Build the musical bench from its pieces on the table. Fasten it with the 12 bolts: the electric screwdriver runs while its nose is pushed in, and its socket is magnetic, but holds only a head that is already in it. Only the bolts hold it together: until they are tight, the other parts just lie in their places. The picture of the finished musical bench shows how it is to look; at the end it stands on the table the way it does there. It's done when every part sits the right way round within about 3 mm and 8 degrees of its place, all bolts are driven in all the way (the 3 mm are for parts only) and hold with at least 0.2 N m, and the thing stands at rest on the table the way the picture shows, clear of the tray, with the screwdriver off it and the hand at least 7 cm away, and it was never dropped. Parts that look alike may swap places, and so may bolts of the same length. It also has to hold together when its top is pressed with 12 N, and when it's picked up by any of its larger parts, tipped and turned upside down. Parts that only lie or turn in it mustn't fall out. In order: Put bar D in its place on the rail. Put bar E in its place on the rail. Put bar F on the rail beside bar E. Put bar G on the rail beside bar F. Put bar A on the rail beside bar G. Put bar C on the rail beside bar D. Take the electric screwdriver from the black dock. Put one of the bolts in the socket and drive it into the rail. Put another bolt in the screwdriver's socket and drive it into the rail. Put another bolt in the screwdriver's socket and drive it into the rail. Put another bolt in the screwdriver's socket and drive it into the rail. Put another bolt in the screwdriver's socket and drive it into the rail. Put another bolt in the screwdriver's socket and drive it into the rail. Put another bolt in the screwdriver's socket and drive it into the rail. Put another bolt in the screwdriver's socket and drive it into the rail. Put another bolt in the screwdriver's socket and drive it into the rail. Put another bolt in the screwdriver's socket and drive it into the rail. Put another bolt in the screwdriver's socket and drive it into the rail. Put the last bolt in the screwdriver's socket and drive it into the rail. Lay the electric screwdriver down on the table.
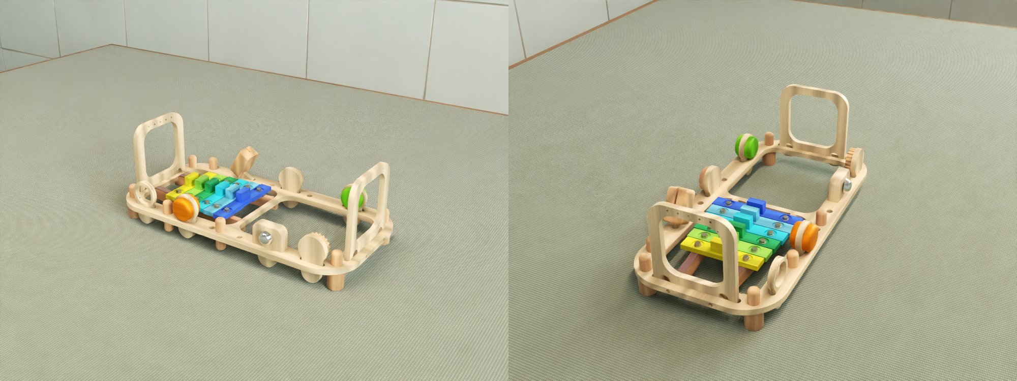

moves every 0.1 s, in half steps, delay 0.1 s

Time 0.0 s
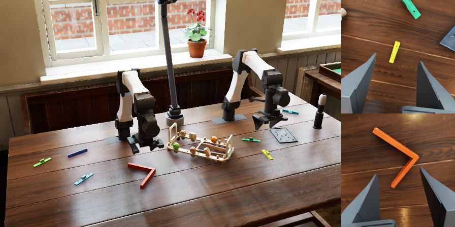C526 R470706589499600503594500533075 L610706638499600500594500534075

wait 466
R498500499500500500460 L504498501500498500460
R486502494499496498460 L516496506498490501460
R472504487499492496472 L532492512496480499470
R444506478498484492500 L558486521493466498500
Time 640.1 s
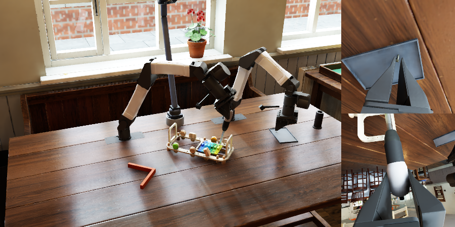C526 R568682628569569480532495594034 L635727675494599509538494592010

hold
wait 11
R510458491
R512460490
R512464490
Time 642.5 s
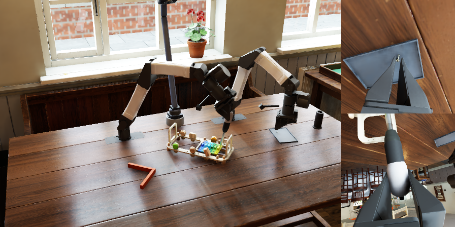C526 R568684627570569480532495594034 L635727675494599509538494592010

R512466492
hold
R510462493
hold
hold
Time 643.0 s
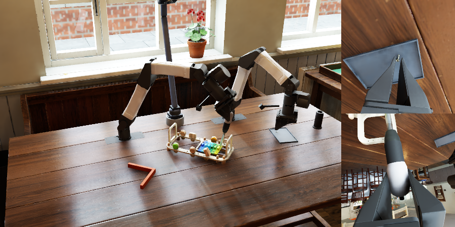C526 R568684627570569480532495594034 L635727675494599509538494592010

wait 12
R510460493
R507460494495500481500
R501460496492500477500
R498460499492500477500
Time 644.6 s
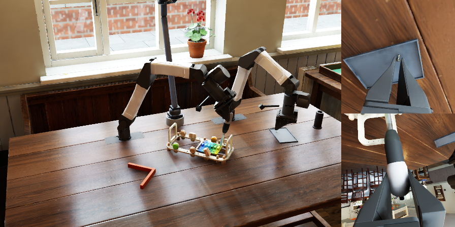C526 R567685627571568480532494594034 L635727675494599509538494592010

R499458498492500477500
R501460496492500479500
R505462495
hold
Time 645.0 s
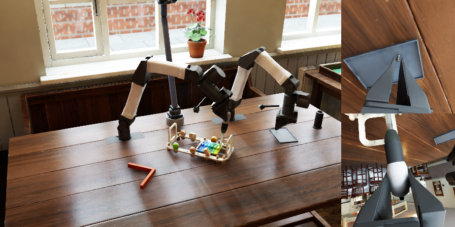C526 R565684628574564479532495595034 L635727675494599509538494592010

R511464495
R515466494
R516466491
R516466491
hold
R514466492
R509470495
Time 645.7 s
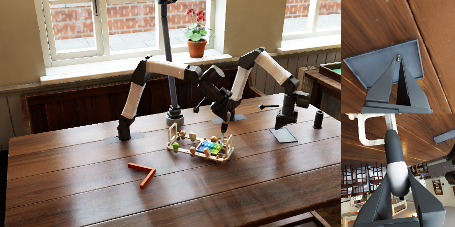C526 R565685628574564479532495595034 L635727675494599509538494592010

R504476499
R496482499494500485500
R490486501494500485500
R488488501494500485500
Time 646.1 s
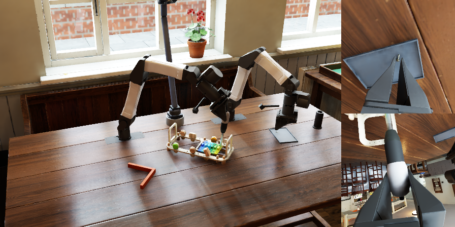C526 R564684629576561478532494595034 L635727675494599509538494592010

R486490502494500485500
R484492502494500485500
R484494502494500487500
R485496504494500487500
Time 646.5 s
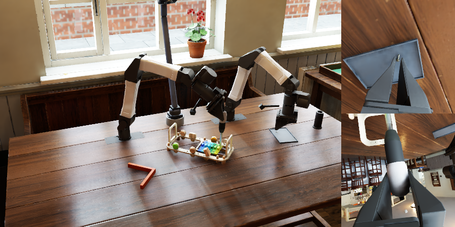C526 R561684629580555477531494595034 L635727675494599509538494592010

R487498504495500489500
R488498501
hold
hold
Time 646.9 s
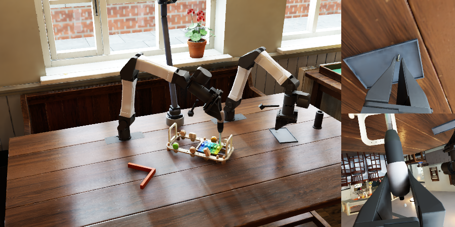C526 R559684630583551476531494595034 L635727675494599509538494592010

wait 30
R499502498500500500500 L499496498
R501516496503502510500 L500502500
R501532498506502521500 L499512504
R491552498508504529500 L495520505
R473572501509504533500 L493522506
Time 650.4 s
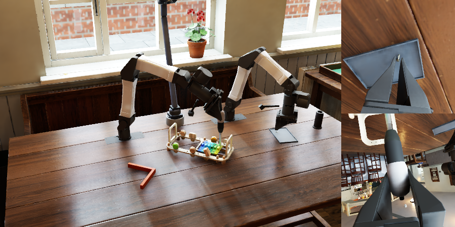C526 R560685630582553476531494595034 L635727675494599509537494593010

R454592507510502537500 L497520505
R444608516512500544500 L499516504500500500500
R434626518514500550500 L501514502
R424638519516502556500 L501512502502500501500
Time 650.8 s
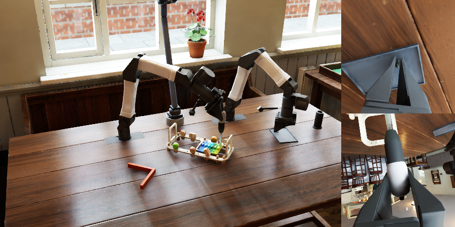C526 R561686630580555476532494595034 L635731675495600508537494593010

R423640521516502558500
R420642520
hold
R420640518 L501508502502500501497
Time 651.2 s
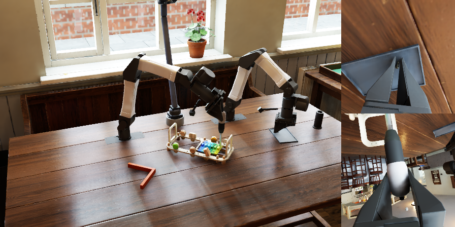C526 R561686630580555476532494595034 L635731675494599508538494592010

hold
hold
hold
L501508502500500500497
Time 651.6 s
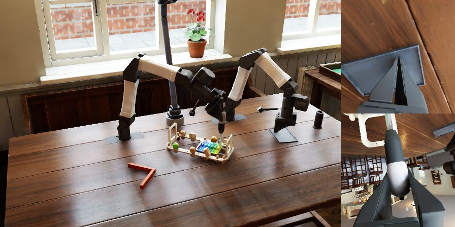C526 R561686630580556476532494595034 L635731675494599509538494592004

R420640520
hold
hold
hold
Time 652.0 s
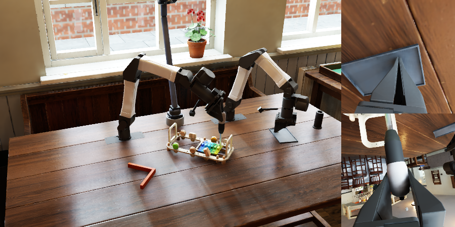C526 R561686630580556476532494594034 L635731675494599509538494592002

R419640521 L499508502501500502507
hold
hold
R419638522
